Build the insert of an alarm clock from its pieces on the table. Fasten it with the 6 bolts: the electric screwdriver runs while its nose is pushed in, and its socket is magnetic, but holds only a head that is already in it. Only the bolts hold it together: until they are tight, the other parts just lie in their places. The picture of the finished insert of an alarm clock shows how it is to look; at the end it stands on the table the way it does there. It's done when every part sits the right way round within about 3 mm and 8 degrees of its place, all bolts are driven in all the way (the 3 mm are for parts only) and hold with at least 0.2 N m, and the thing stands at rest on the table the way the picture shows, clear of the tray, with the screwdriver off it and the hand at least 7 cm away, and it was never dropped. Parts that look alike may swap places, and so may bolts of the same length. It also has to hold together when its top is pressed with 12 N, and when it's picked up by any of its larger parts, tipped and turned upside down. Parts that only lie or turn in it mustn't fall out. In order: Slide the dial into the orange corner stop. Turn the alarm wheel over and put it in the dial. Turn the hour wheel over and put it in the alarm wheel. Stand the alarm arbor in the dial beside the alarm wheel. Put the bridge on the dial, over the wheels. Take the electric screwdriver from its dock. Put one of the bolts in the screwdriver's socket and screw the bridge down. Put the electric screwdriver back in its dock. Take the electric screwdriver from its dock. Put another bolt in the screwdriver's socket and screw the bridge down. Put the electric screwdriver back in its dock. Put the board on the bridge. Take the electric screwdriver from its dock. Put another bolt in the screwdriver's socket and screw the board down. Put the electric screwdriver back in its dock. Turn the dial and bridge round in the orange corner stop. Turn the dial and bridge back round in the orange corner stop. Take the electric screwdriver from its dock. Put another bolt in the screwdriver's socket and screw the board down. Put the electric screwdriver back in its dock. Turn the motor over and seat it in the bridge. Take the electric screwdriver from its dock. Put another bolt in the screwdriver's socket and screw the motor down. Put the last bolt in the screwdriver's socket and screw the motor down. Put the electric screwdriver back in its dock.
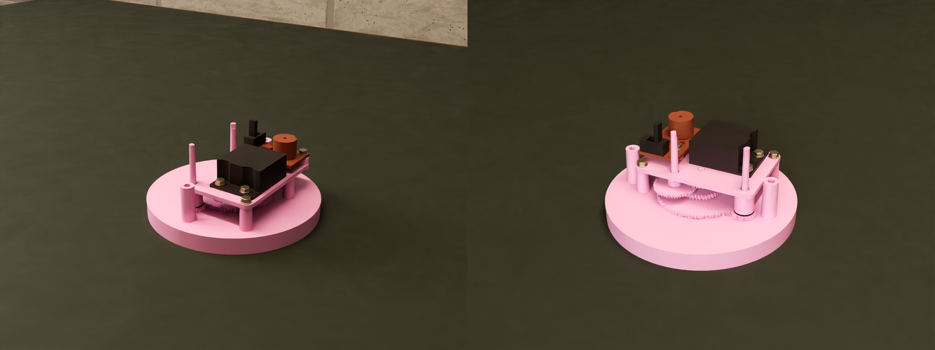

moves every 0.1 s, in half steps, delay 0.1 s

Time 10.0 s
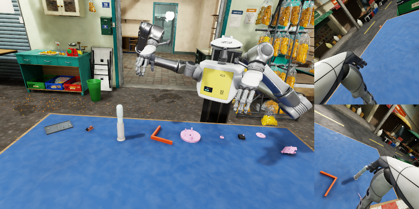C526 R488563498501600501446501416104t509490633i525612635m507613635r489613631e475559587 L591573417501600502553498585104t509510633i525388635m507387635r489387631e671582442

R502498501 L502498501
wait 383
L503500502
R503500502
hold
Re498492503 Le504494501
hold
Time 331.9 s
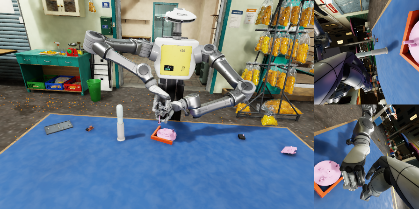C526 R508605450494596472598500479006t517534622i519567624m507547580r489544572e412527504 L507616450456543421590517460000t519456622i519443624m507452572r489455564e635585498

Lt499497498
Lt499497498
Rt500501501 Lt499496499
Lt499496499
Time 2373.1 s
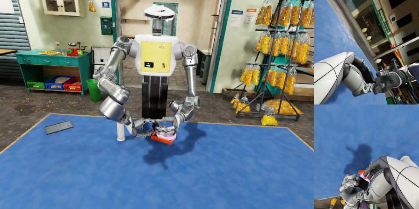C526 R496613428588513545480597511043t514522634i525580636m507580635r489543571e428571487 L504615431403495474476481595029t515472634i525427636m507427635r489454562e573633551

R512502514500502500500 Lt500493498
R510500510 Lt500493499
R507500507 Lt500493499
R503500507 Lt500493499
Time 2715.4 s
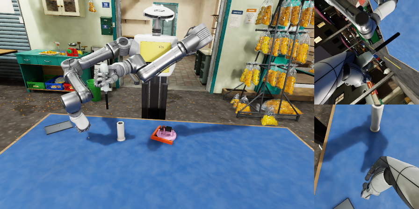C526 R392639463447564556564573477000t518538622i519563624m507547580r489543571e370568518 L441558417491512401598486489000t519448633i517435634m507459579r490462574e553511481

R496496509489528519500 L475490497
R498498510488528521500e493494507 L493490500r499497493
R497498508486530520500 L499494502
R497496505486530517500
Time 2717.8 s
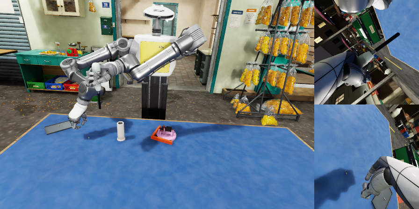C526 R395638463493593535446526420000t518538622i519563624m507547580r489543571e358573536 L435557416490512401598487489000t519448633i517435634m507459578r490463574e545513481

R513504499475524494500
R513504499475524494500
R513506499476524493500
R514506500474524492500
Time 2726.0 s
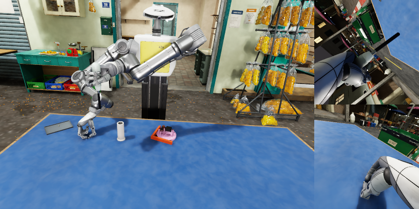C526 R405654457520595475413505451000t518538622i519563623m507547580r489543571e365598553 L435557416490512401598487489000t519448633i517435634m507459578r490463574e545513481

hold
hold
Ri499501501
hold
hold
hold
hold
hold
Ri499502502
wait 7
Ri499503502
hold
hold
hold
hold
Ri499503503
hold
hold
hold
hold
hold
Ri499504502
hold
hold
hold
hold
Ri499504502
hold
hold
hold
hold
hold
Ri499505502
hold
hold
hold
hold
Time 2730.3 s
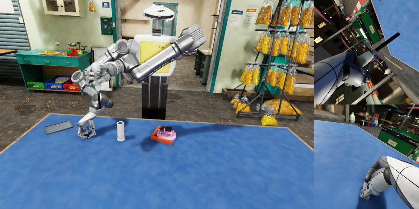C526 R406654457520595475413505451000t518538622i519563624m507547580r489543571e365598553 L435557416490512401598487489000t519448633i517435634m507459578r490463574e545513481

Ri499504503
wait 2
Rt500501500i499502502
Ri500499500
R503504502t501504499i501496499m500500498r500501498
Rt500506498i501494498m500500496r500500497
Rr500500497
Rt500504499i500496499m500500497r500500497
R502500504t500503499m500500497r500500497
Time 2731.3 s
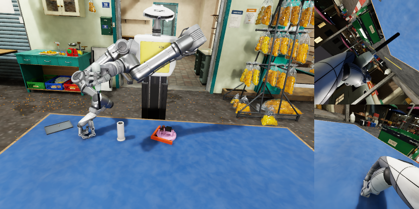C526 R406655457520595475413505451000t518543621i520558622m507547576r489543569e365598553 L435557416490512401598487489000t519448633i517435634m507459578r490463574e545513481

Rt500503500m500500497r500500497
Ri500498499m500500497r500500497
Rm500500497r500501497
Rt500503499i501497499m500500497r500501497
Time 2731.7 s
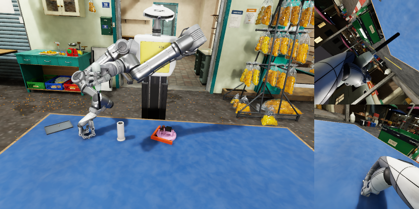C526 R406655457520595475413505451000t519544621i520557622m507547573r489543565e365598553 L435557416490512401598487489000t519448633i517435634m507459578r490463574e545513481

Rt500503499m500500497r500501497
Rt500503499m500501498r500501498
Rt500503499i500497499m500501498
Rt500503499m500501499r500502499
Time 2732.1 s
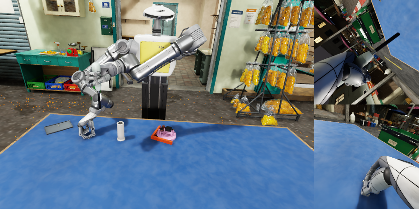C526 R406655457520595475413505451000t519544621i520557622m507547569r489545561e365598553 L435557416490512401598487489000t519448633i517435634m507459578r490463574e545513481

Rt500503499m500501499
R502498501t500503499
Rt500503499
R502496501t500503499
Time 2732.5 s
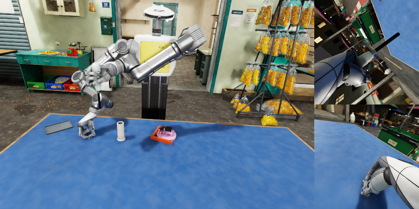C526 R406655457520595475413505451000t519544621i520557622m507548568r489547560e365598553 L435557416490512401598487489000t519448633i517435634m507459578r490463574e545513481

hold
R502494501
Rt500504499
R502494501t500504499
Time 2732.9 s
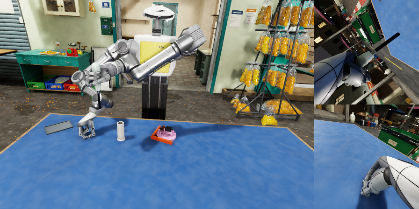C526 R406654457520595475413505451000t519544621i520557622m507549568r489547560e365598553 L435557416490512401598487489000t519448633i517435634m507459578r490463574e545513481

Ri500497499
Rt500504498i501496498
Rt500504498
hold
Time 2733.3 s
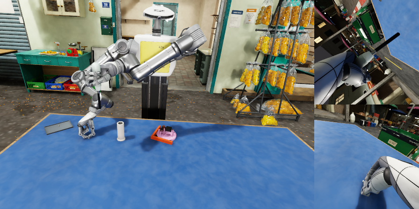C526 R406654457520595475413505451000t519545622i520557622m507549568r489547560e365598552 L435557416490512401598487489000t519448633i517435634m507459578r490463574e545513481

hold
hold
hold
hold
hold
hold
hold
hold
Rt500505498
Rt500505498
Rt500505498
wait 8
Ri500496499
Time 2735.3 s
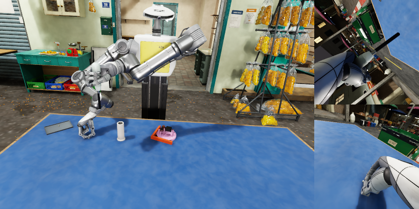C526 R406654457520595475413505451000t519545622i520557622m507549568r489547560e365598552 L435557416490512401598487489000t519448633i517435634m507459578r490463574e545513481

hold
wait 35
Rt500505498
Rt500505498
Rt500505498
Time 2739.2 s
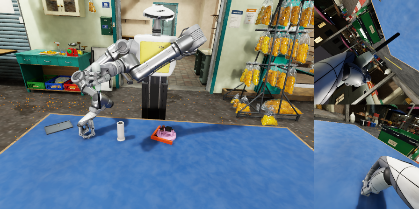C526 R406654457520595475413505451000t519544622i520556623m507549568r489547560e365598552 L435557416490512401598487489000t519448633i517435634m507459578r490463574e545513481

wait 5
R502494504
R503488502
R506476492500498497500
R511464481497496493500
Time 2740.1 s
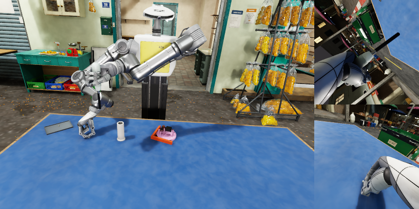C526 R406653457520595475413505451000t519544622i520556623m507549568r489547560e365598553 L435557416490512401598487489000t519448633i517435634m507459578r490463574e545513481

R516454463494494488500e494480477
R521444446491490484500
R525436437489488480500
R528432432488488479500
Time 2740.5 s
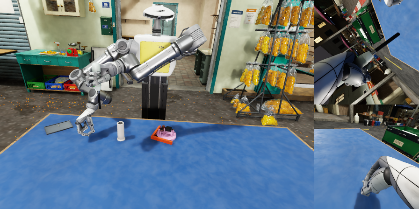C526 R410642447531591472417511445000t519544622i520556623m507549568r489547560e364594548 L435557416490512401598487489000t519448633i517435634m507459578r490463574e545513481

R530430433488486479500
R531428434488486479500e506476460
R531430434488488479500
R531434431489486478500
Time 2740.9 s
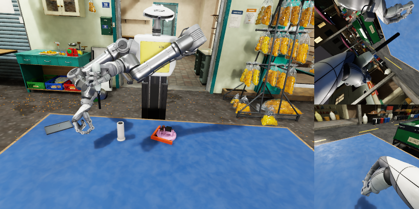C526 R417627432547582469425519436000t519544622i520556623m507549568r489547560e365590540 L435557416490512401598487489000t519448633i517435634m507459578r490463574e545513481

R529438435489486478500t500505497
R528440439487486476500t500505497
R528450453486486475500t500505497
R526460467484484474500t500505498
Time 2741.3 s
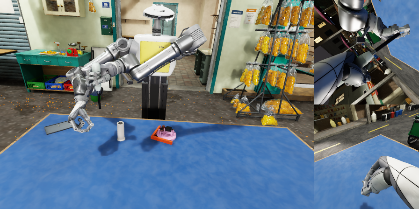C526 R424615418564570469436525427000t519544622i520556623m507549568r489547560e368586532 L435557416490512401598487489000t519448633i517435634m507459578r490463574e545513481

R525468478483482471500t500505498e502502497
R524474483483482469500t500505498
R526478484483482469500t500505498
R527478482483482471500t500505498
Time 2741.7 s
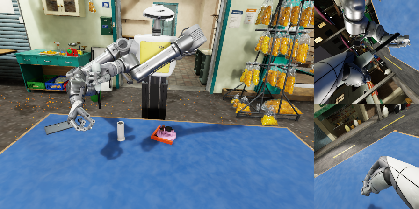C526 R430608412581551471453529417000t519544622i520556623m507549568r489547560e368586531 L435557416490512401598487489000t519448633i517435634m507459578r490463574e545513482

R527478482483484471500t500505498
R528480485485482470500
R525486493485482470500
R519490501485484470500
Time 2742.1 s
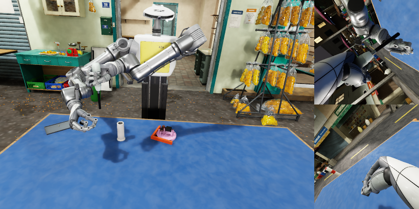C526 R436603408594528479471527408000t519545622i520556623m507549568r489547560e370585529 L435557416490512401598487489000t519448633i517435634m507459578r490463574e545513482

R512504521486482471500
R506514541485482472500
R503522556483482471500
R500526563485482470500t500505497
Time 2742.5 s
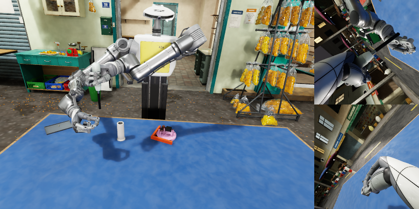C526 R438604413599506489488521403000t519545622i520556623m507549568r489547560e372590530 L435557416490512401598487489000t519448633i517435634m507459578r490463574e545513482

R497528567485480470500t500505497
R495528563483480471500t500505498
R497526557487482474500t500505498 L503496502
R500522549489486478500t500505498
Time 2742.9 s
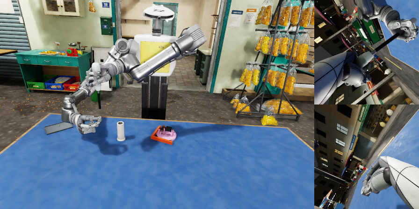C526 R437609426599484502504510401000t519545622i520556623m507549568r489547560e382608538 L435557416490512401598487489000t519448633i517435634m507459578r490463574e545513481

R500514534491490484500t500505498
R501508520496494492500t500505498
Rt500505498
Rt500505497
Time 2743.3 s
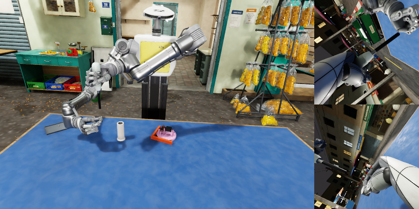C526 R436611432596475509510505401000t519545622i520556623m507549568r489547560e388614541 L435557416490512401598487489000t519448633i517435634m507459578r490463574e545513482

R502498501500498500500t500505497
Rt500505497
Rt500505498
R502496504t500505498
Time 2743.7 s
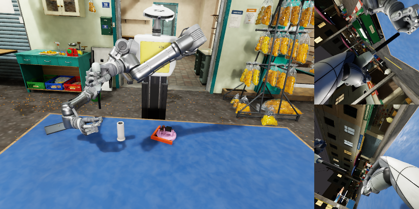C526 R436611432596475509511505401000t519545622i520556623m507549568r489547560e388613541 L435557416490512401598487489000t519448633i517435634m507459578r490463574e545513482

Rt500505498
Rt500505498
Rt500505498
Rt500505498
Rt500505497
Rt500505497
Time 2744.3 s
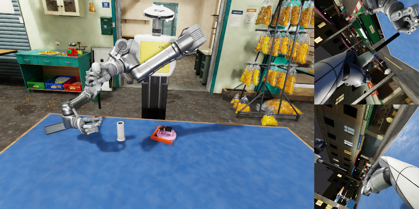C526 R436611432596475509511505401000t519545622i520556623m507549568r489547560e388613541 L435557416490512401598487489000t519448633i517435634m507459578r490463574e545513482

Rt500505497
Rt500505498
Rt500505498
Rt500505498
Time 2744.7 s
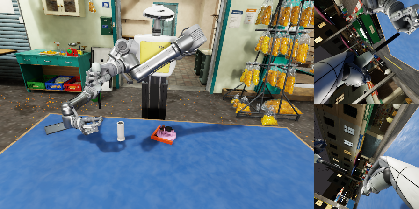C526 R436611432596475509511505401000t519545622i520556623m507549568r489547560e388613541 L435557416490512401598487489000t519448633i517435634m507459578r490463574e545513482

Rt500505498
Rt500505498
Rt500505498
Rt500505497
Rt500505497
Rt500505497
Rt500505498
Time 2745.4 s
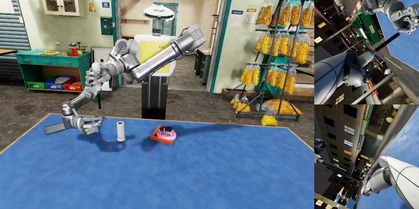C526 R436611432596475509511505401000t519545622i520556623m507549568r489547560e388613541 L435557416490512401598487489000t519448633i517435634m507459578r490463574e545513482

Rt500505498
Rt500505498
Rt500505498
Rt500505498
Rt500505498
Rt500505497
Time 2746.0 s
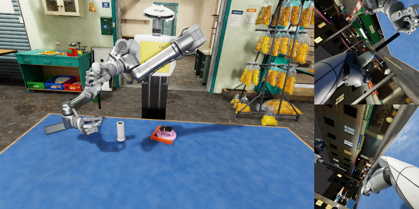C526 R436611432596475509511505401000t519545622i520556623m507549568r489547560e388613541 L435557416490512401598487489000t519448633i517435634m507459578r490463574e545513482

R503498502498502499500t500505497 L502498504
R502500504493512493500t500505497 L504504505500498500500
R502500504489520488500t500505498 L505514503500496500500
R503500502491518489500t500505498 L507528505500492500500e484514499
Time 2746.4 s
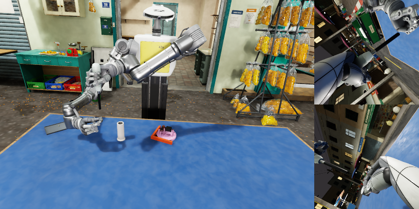C526 R436612432596472505505502400000t519545622i520556623m507549568r489547560e390615542 L435558416491511401599486490000t519448633i517435634m507459578r490463574e545513481

R502500501496514492500t500505498 L508538506501490498500
R500500503498508496500t500505498 L507542507501492498500
Rt500505498 L505536506500494500500
Rt500505498 L504526505
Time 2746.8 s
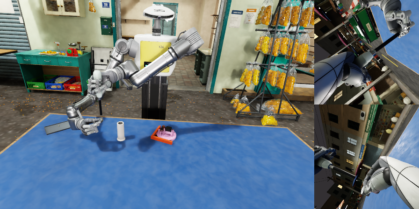C526 R436612432595467498497498400000t519545622i520556623m507549568r489547560e394619546 L436566416497511401599486495000t519448633i517435634m507459578r490463574e542517481

Rt500505497 L504514505
Rt500505497 L502506504
Rt500505497 L503502502
R502496501t500505498
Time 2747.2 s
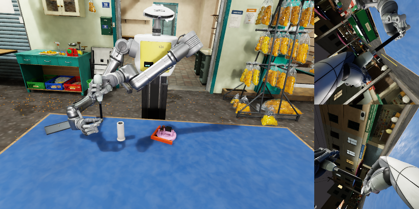C526 R436612432594467498497498400000t519545622i520556623m507549568r489547560e394620546 L436570417498511401599486496000t519448633i517435634m507459578r490463574e542521480

Rt500505498
Rt500505498
Rt500505498
Rt500505498
Rt500505498
Rt500505497
Rt500505497
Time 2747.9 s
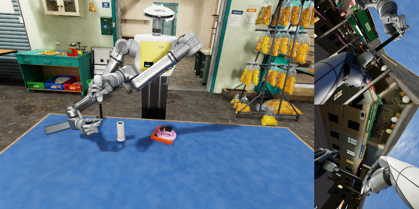C526 R436612432594467498497498400000t519545622i520556623m507549568r489547560e394619546 L437570417498511401599486496000t519448633i517435634m507459578r490463574e542521480

Rt500505497
Rt500505498
Rt500505498
Rt500505498
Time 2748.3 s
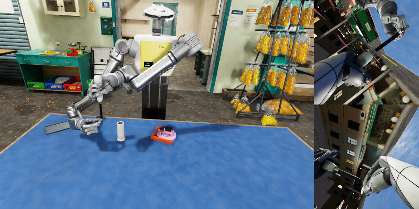C526 R436612432594467498497498400000t519545622i520556623m507549568r489547560e394619546 L437570417498511401599486496000t519448633i517435634m507459578r490463574e542521480

Rt500505498
Rt500505498
Rt500505498
Rt500505497
Rt500505497
Rt500505497
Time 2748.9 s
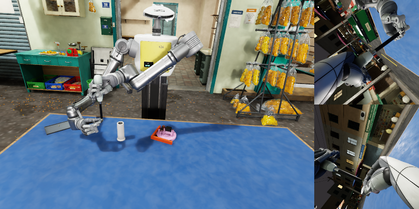C526 R436612432594467498497498400000t519545622i520556623m507549568r489547560e394619546 L437570417498511401599486496000t519448633i517435634m507459578r490463574e542521480

Rt500505498
Rt500505498
Rt500505498
Rt500505498
Rt500505498
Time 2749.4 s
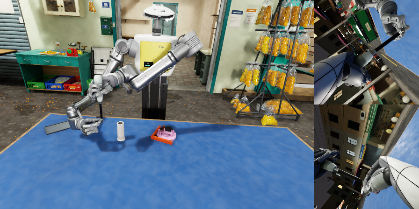C526 R436612432594467498497498400000t519545622i520556623m507549568r489547560e394619546 L437570417498511401599486496000t519448633i517435634m507459578r490463574e542521480

Rt500505498
Rt500505497
Rt500505497
Rt500505497
Rt500505498
Rt500505498
